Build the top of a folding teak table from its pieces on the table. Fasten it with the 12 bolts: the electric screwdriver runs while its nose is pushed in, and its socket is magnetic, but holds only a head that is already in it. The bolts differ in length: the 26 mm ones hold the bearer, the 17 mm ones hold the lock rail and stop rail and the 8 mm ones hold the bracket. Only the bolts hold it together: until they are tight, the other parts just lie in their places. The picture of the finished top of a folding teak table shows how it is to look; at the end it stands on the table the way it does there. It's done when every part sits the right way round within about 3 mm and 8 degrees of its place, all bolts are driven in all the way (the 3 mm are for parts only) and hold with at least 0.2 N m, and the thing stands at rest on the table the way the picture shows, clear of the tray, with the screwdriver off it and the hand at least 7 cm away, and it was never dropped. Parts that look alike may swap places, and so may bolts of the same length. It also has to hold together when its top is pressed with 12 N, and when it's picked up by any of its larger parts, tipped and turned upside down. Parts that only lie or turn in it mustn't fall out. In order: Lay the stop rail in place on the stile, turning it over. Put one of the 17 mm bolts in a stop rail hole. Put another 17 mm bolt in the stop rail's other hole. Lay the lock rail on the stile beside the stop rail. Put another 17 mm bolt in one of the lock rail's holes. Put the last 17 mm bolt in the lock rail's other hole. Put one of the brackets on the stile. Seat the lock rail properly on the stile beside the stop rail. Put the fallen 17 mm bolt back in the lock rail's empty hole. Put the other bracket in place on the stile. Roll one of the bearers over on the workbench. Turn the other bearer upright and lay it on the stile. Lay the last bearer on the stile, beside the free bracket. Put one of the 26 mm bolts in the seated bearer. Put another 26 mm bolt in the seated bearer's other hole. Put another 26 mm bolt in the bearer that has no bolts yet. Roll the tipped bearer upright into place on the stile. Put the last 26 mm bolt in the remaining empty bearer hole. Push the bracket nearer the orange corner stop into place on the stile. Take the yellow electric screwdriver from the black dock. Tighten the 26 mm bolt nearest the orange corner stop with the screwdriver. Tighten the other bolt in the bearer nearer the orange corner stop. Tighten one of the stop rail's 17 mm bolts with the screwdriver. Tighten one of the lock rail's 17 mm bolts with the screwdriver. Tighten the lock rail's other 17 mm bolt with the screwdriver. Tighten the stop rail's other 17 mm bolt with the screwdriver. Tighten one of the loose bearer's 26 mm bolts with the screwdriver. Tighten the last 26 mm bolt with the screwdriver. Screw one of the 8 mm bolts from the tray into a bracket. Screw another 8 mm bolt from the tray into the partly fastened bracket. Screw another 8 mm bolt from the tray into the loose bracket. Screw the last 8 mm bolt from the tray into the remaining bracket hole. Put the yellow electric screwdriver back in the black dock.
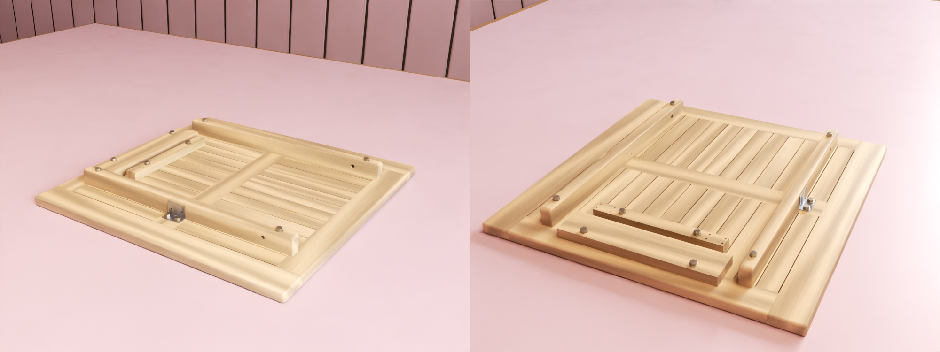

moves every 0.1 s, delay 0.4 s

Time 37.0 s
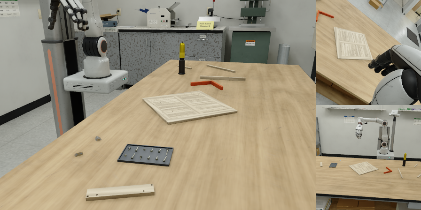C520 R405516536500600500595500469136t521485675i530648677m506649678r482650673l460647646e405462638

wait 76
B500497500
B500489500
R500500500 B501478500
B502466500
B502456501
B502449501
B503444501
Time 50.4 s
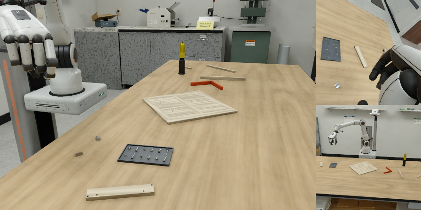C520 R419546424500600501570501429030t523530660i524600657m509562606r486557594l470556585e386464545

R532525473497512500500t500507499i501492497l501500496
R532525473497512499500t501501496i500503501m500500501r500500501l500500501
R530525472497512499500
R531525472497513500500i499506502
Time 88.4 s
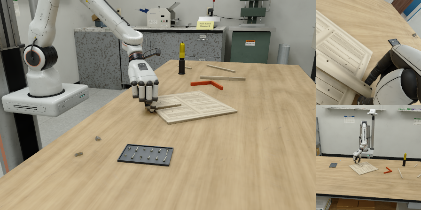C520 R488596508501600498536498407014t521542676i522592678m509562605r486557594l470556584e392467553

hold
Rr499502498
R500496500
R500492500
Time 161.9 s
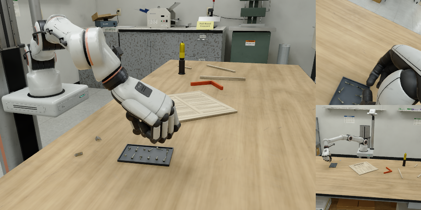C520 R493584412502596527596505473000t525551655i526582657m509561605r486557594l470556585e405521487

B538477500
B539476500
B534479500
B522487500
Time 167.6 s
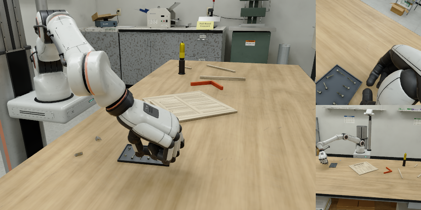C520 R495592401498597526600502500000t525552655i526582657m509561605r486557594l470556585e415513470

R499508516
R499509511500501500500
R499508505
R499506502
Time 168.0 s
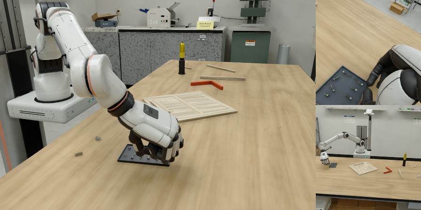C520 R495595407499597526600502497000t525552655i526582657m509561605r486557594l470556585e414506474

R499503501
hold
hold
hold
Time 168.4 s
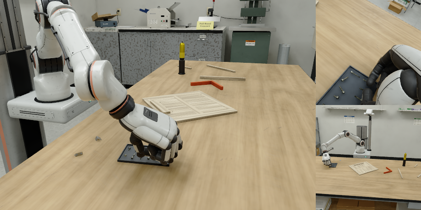C520 R495600412499597526600502496000t525552655i526582657m509561605r486557594l470556585e414502476

R500499501
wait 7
R499499501
hold
hold
hold
hold
hold
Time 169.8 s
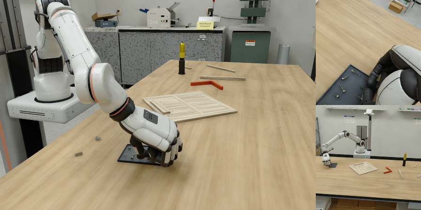C520 R495601412499597526600502496000t525552655i526582657m509561605r486557594l470556585e414503476

R499499501
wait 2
R499500501
R499501501
R499501501
R500501501
R500501501
R500501501
R499501501
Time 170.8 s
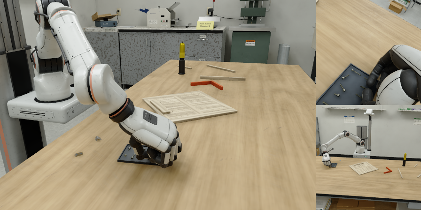C520 R495601412499597526600502496000t525552655i526582657m509561605r486557594l470556585e414503476

Rt499503500i500497501
Rt499505500i500496501
Rt500505500
Rt500504499i500495500
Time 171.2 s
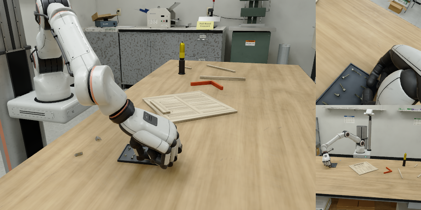C520 R495602412499597526600502496000t525552655i526581656m509561605r486557594l470556585e414503476

Rt500500499i500499499l500500499
Rt500501499i500498499m500500497r500500497l500500497
Rm500500496r500500496l500500496
Rt500503499m500500495r500500496
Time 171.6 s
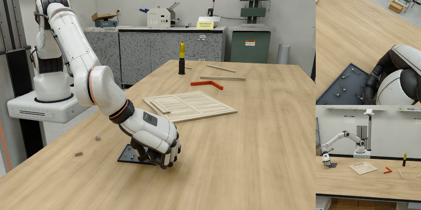C520 R495602412499597526600502496000t524556655i526578657m509561605r486557594l470556585e414503475

Rm500500496r500500496l501501497
Rm500500496r500501497l501501497
Rt501502499m500501497r500501497
hold
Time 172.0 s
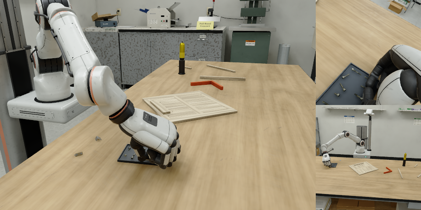C520 R495602412499597526600502496000t524556655i526577656m509562602r486557591l470556582e414503475

Rl500500499
R499499501
R499497501
R500491501
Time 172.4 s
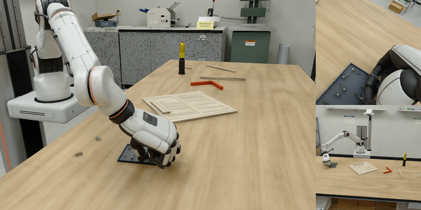C520 R495602412499597526600502496000t524556655i526577656m509562597r486558587l470557578e414503475

R500486501
R500483501
R499484502
R499489501
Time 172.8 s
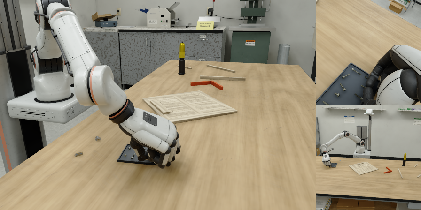C520 R494602412499597526600502496000t524556655i526577657m509563597r486558586l470557578e414503476

hold
hold
hold
hold
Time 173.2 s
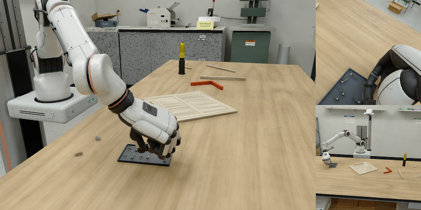C520 R495595412499597526600502496000t524556655i526577657m509563597r486558586l470557578e413501477

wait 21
R500498502
R500498506500500502500
R500498511501500505500
R501497517501500509500
R501496523501500513500
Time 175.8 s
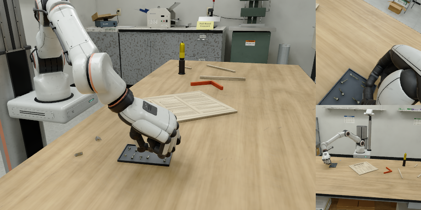C520 R495595412499597526600502496000t524556655i526577657m509563597r486558586l470557578e413501477

R502495530501500516500
R502496534500500518500
R503495536498500519500
R502496536496501519500
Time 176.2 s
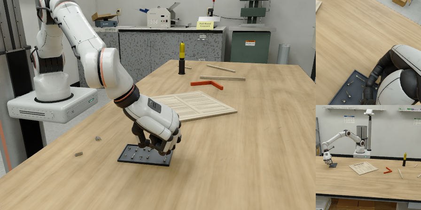C520 R494595416492596527599510495000t524556655i526577657m509563597r486558586l470557578e415499479

R501496539494501518500
R501496541492501517500
R502495542490500515500
R502496543488500514500
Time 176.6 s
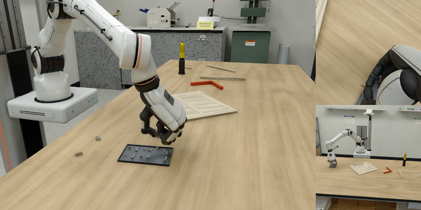C520 R494593432465590527592538494000t524556655i526577657m509563597r486558586l470557578e421495487

R501496543486500512500
R500496544484499510500
R499495545483499507500
R498495546482498504500
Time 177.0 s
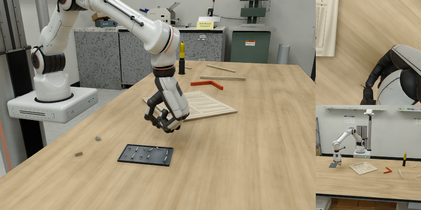C520 R494591449445582517581557486000t524556655i526577657m509563597r486558586l470557578e425489499

R497495545482497502500
R497495545483497500500
R497495545483496497500
R497495544484495494500
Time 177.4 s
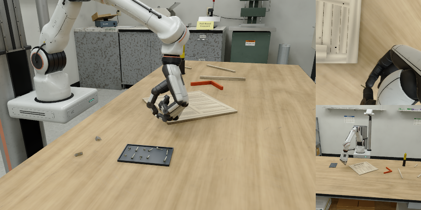C520 R493590466435576498573562471000t524556655i526577657m509563597r486558586l470557578e425481514

R496495543485494492500
R495495542487493491500
R494496541489493490500
R494496540490492489500
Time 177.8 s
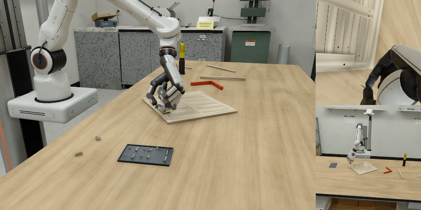C520 R493588485438574474576550459000t524556655i526577657m509563597r486558586l470557578e419473530

R493496539492491488500
R493496537494491487500
R494497532496492488500
R495497525497493491500
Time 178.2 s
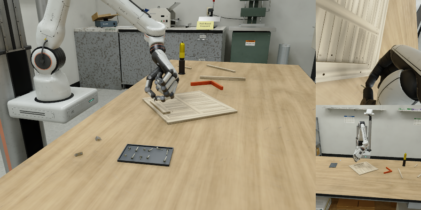C520 R492586502453575453587529460000t524556655i526577657m509563597r486558586l470557578e408467540

R497498517498495494500
R498499510500497496500
hold
hold
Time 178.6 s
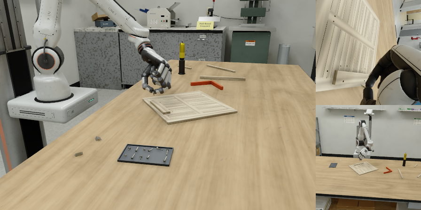C520 R491584517475576440595508471000t524556655i526577657m509563597r486558586l470557578e397464544

hold
hold
hold
R499499500
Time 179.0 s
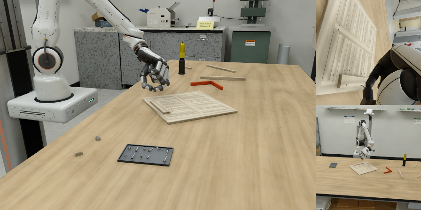C520 R491584521482577438597503475000t524556655i526577657m509563597r486558586l470557578e393463545

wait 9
R499505500
R498513500
R497518500
R497519500
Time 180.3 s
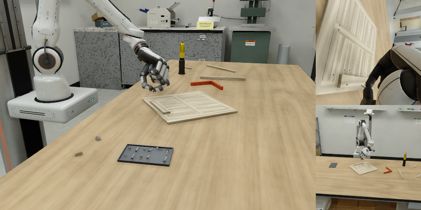C520 R491584521481577439597503475000t524556655i526577657m509563597r486558586l470557578e393463545

R498514501
R499505500
R499500500
hold
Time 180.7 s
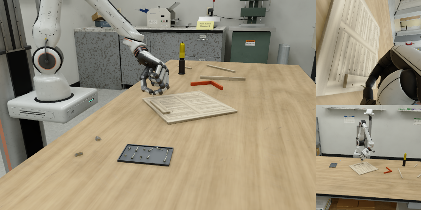C520 R490589521481577439597503474000t524556655i526577657m509563597r486558586l470557578e396464546

hold
hold
hold
hold
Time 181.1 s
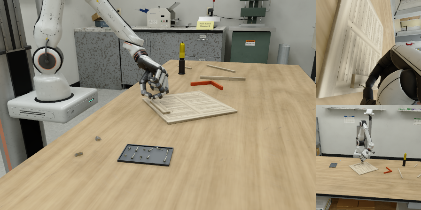C520 R490592521481577439597503475000t524556655i526577657m509563597r486558586l470557578e399465547

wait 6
R499501499
R499503499
R499503498
R500501498
R500500498
R500500498
hold
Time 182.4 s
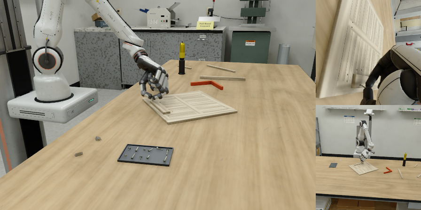C520 R490593521481577439597503475000t524556655i526577657m509563597r486558586l470557578e400465547

R500500498
hold
R500500498
R499501499
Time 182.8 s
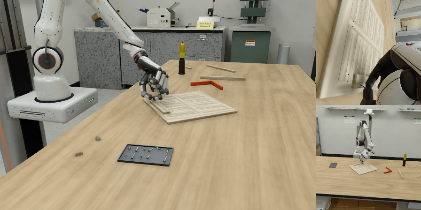C520 R490594521481577439597503475000t524556655i526577657m509563597r486558586l470557578e400465547

R499501500
R499501501499500500500
R500501501497500501500
R500501502494500502500
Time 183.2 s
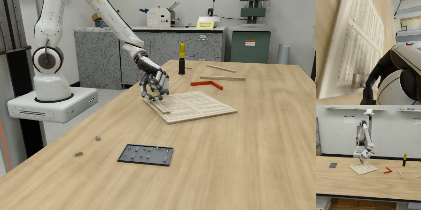C520 R490594520481577439597503475000t524556655i526577657m509563597r486558586l470557578e400465547

R500500503491500502500
R500500503490500503500
R500501502490500503500
R501501501493500502500
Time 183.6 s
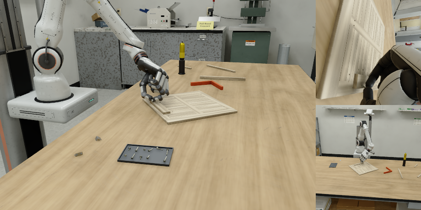C520 R490595520481576438597503475000t525556655i526577657m509563597r486558586l470557578e402466547

R500501501497500501500
hold
hold
hold
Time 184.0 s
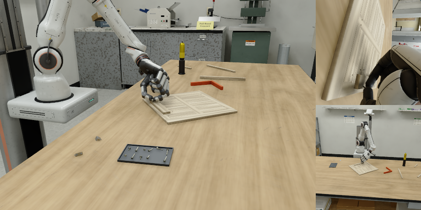C520 R491594521478565427596503474000t524556655i526577657m509563597r486558586l470557578e409468552

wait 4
Rt500501500i500499500
Rt500499500i500501500
hold
Rt500497500i500503500
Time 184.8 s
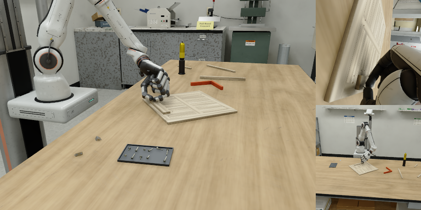C520 R491595521478563426596503474000t524556655i526577657m509563597r486558586l470557578e410469553

Rt500497500i499503500m500499504r500500503l500499502
Rm500499506l499500504
Rm500500507
Ri500501500m500500503r500499505l500499505
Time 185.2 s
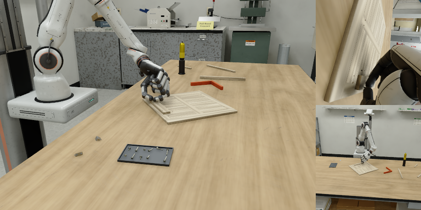C520 R491595521478563426596503474000t524555655i526578657m509563597r486558586l470557578e410469553

Rm499500503
hold
hold
hold
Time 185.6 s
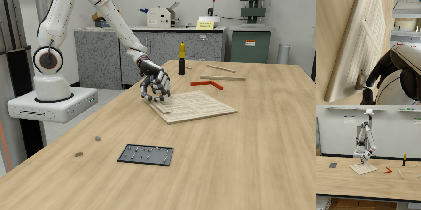C520 R491595521478563426596503474000t524553655i526581657m509561603r486558589l469556581e410469553

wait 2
R499498501
R500495502
R501491503
R501487503
R500485502
R499484501
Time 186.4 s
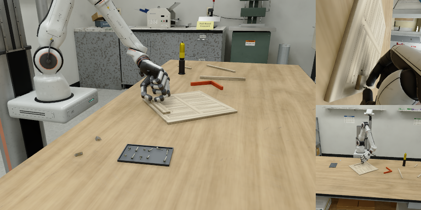C520 R491594522478563426596504474000t524552655i526581657m508561605r486557593l470555584e410469553

R499487501
R500493500
hold
hold
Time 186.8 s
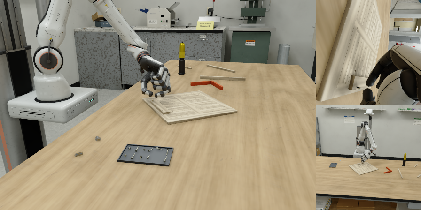C520 R491590523478563426597503474000t524552655i526581657m508561605r486557593l470555584e407468552

hold
hold
hold
hold
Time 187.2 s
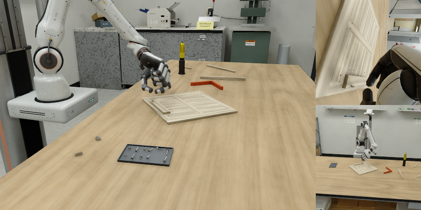C520 R491586523478563426596503474000t524552655i526581657m508561605r486557593l470555584e405467551

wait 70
R499499499500500501500
R499499495501501502500
R500500490502504503500
R501500484503506506500
R501501478504508509500
R502501472505510510500
R502500468506510511500
